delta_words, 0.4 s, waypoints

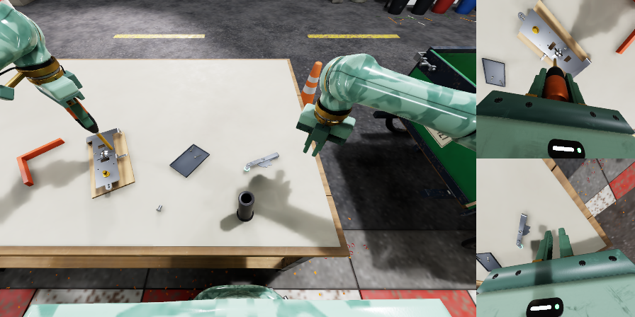R 198 405 318, 0 100 0, 87 0 -50, 14. L -421 354 383, -2 100 -3, -84 0 55, 36. Base. Camera 527, 0 81 58, 100 0 0

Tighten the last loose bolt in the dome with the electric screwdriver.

R left 1 away 1 tipaway 0 L down 6 away 1 tipaway 0 close 35
